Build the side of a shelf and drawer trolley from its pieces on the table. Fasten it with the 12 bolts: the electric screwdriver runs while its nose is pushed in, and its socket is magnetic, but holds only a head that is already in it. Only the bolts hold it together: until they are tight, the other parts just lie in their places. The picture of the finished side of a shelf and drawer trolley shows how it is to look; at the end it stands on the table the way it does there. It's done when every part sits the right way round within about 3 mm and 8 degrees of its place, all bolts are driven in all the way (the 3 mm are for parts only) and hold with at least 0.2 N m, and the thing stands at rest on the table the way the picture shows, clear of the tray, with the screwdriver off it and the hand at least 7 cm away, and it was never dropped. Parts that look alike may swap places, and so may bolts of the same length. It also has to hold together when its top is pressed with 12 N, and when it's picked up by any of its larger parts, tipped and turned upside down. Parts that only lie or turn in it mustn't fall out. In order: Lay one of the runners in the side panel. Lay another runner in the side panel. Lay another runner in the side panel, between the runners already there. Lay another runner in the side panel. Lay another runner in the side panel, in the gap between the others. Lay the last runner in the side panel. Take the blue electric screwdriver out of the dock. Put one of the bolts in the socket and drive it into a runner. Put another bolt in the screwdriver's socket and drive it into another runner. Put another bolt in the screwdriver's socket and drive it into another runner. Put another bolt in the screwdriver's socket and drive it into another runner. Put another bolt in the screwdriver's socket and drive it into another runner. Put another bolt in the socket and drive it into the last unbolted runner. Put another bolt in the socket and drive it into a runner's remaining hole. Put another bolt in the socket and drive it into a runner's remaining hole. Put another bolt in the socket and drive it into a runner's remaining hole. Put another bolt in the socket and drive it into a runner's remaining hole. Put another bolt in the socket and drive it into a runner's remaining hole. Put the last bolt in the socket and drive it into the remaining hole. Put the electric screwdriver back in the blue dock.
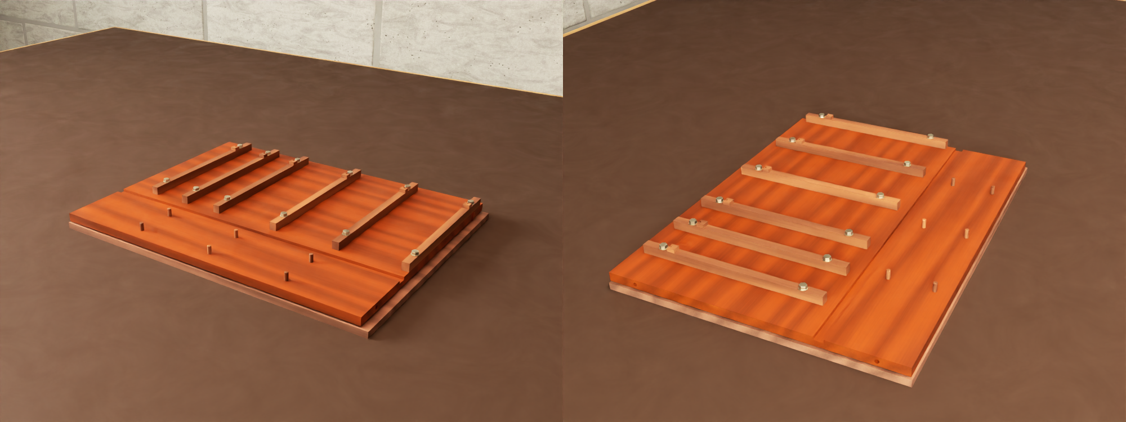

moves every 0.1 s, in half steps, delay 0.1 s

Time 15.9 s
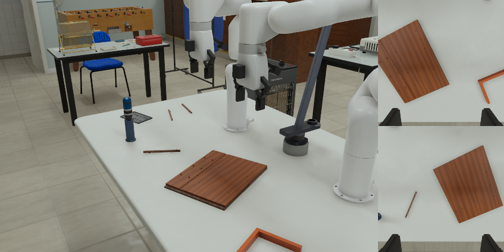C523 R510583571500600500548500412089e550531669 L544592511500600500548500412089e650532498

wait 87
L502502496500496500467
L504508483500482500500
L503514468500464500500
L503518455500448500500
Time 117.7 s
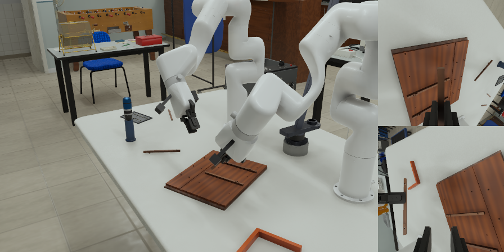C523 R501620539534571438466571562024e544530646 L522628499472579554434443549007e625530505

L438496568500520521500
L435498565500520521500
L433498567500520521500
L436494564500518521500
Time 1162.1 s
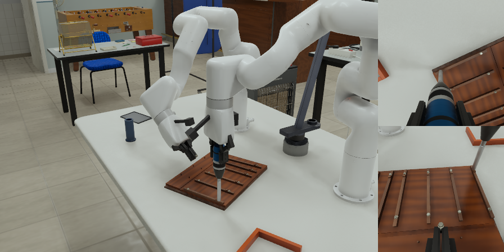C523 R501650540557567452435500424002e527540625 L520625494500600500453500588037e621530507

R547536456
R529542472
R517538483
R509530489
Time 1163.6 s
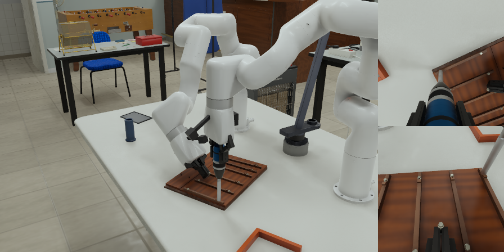C523 R511662531556567451434500425002e525545616 L520625494500600500453500588037e621530507

R500510500
R500512500
R500512500501500502500
hold
hold
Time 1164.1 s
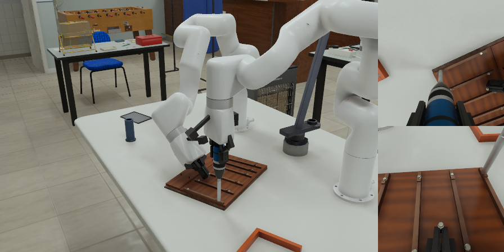C523 R511662531556567451435500424002e524546616 L520625494500600500453500588037e621530507

hold
hold
Re487504503
R500510500
hold
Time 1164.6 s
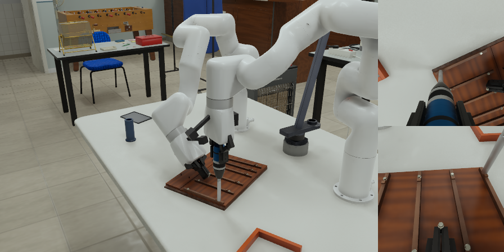C523 R511662531556567452435500424002e523546617 L520625494500600500453500588037e621530507

R500508500 L497498500
L497494500
L497488500
L497476500
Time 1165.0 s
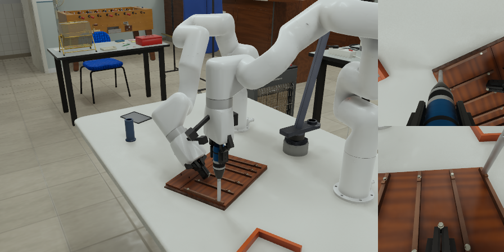C523 R511662531556567451435500424002e523546617 L520625494500600500453500588037e621530507

L497458500
L500448500
L500460500
hold
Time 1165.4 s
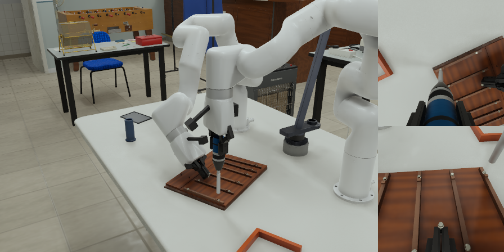C523 R511662531556567451435500424002e523546617 L519617494499600500453500588037e623530507

hold
hold
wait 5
R500504500 L498494501
R500484500 L494478508
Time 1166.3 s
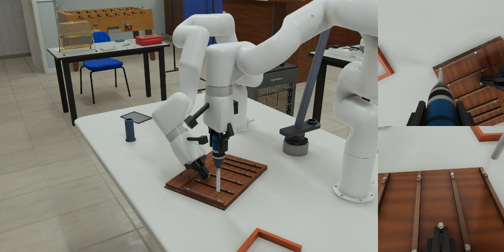C523 R511662531556567451435500424002e523546617 L519616494500600500453500588037e623530507

R498458501 L486456520
R484434512496500495500 L479432534
R465430530492500491500 L475418544
R444444549490500485500 L473412551
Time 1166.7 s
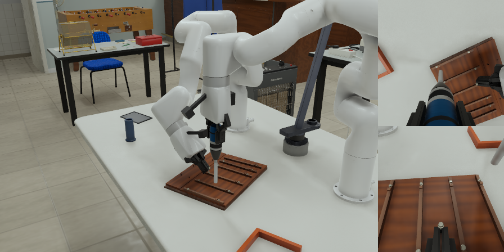C523 R510654531556566451435499424002e526542621 L517608498500600500453500588037e623530507

R437456556486498481500 L472418556
R427466562484500479500 L463428570502500499500
R425470560483500480500 L457444581
R431472558484498479500 L455468588
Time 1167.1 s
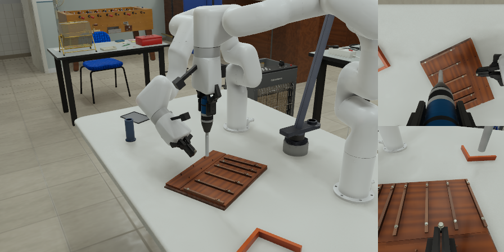C523 R497644542563555444434499425002e522541627 L510591511499600500452500588037e618531508

R434474555486500481500 L450480592
R449478545487500485500 L452492593
R470486529491498489500 L450496592
R485494516 L450496592
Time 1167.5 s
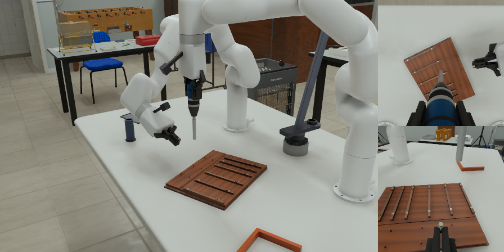C523 R484638553568541439434499425002e513545631 L501586529501600500452500588037e605534510

L455498585
L460508578
L468520563
L475524544
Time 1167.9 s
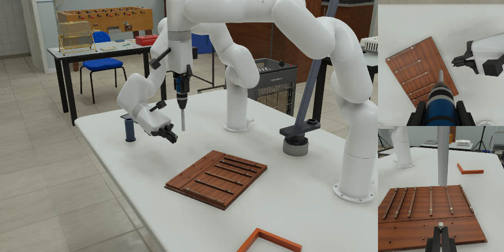C523 R482637555570538439435500424002e511546631 L491587548501600500453500588037e590542515

R500498500 L481520530
L489508515
hold
hold
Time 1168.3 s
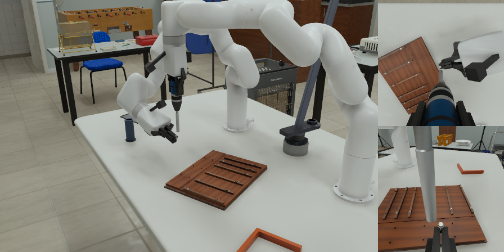C523 R482637555570538439435500424002e511546631 L487592555500600500452500588037e585547518

hold
hold
hold
hold
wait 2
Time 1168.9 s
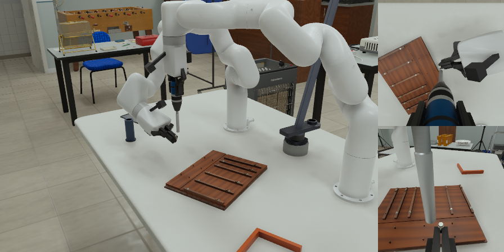C523 R482637555570538439435500424002e511546631 L487592555500600500452500588037e585547518

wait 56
L496500495
L491504489
L489506488
L492504491
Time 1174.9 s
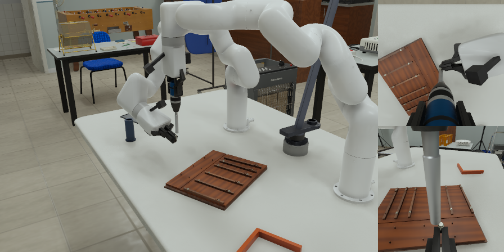C523 R482637555570538439435500424002e511546631 L486593553500600500452500588037e584547518

L497500497
hold
L500500500
hold
